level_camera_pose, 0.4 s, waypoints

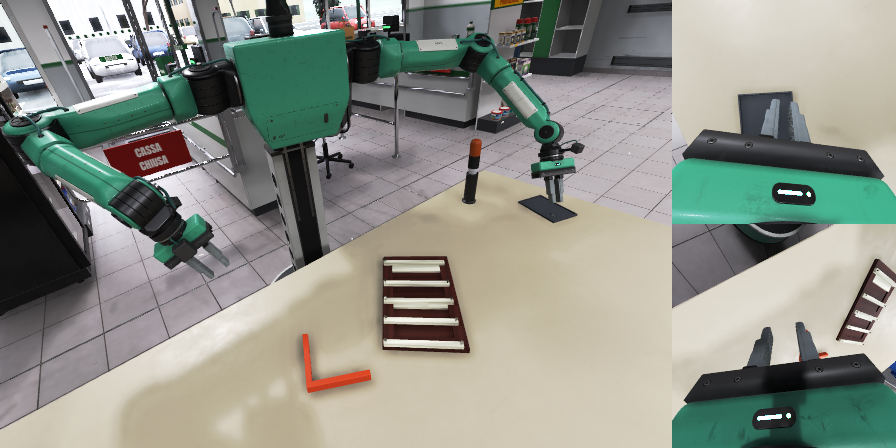R -318 453 559, 38 91 16, 84 -41 36, 33. L 638 576 908, 4 86 -51, -100 0 -9, 13. Base. Camera 643, -6 55 83, 99 11 0
R420613390538591516584459536033 L660644477504586449400500491013 B500500500

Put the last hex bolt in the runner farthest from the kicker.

L661653478505587450400500490013
